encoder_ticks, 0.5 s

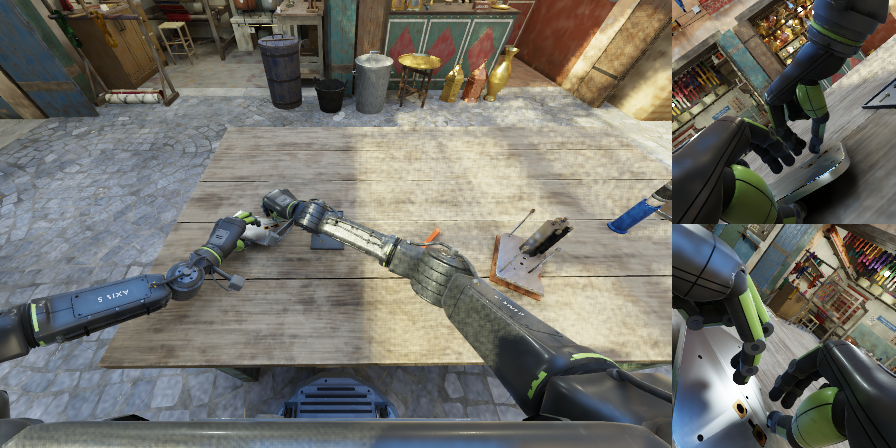R joints 54 -2 -72 61 21 -26 32, 585 194 30, 33 33 -88, 62 63 47, 7, tips 15 36 124, 24 58 125, 6 59 125, -10 41 66, -21 39 59. L joints 43 65 -83 109 -49 -33 118, 516 239 33, 61 -19 -77, -73 23 -64, 36, tips 15 -22 125, 23 -72 126, 6 -72 125, -10 -41 66, -21 -39 60. Torso joints 365. Base. Head 0 50. Camera 99 2 569, 64 0 -77, 0 -100 0
2662,2026,1225,2746,2283,1757,2416,7,15,36,124,24,58,125,6,59,125,-10,41,66,-21,39,59,2538,2792,1109,3289,1495,1668,3387,36,15,-22,125,23,-72,126,6,-72,125,-10,-41,66,-21,-39,60,365,0,0,2048,2049,2616

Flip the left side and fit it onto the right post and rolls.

2683,2036,1193,2765,2278,1747,2463,19,16,25,127,24,58,126,7,58,126,-10,41,65,-21,39,59,2549,2791,1110,3290,1515,1672,3372,36,15,-21,125,23,-72,126,6,-72,125,-10,-40,65,-21,-39,59,365,0,0,2048,2049,2616
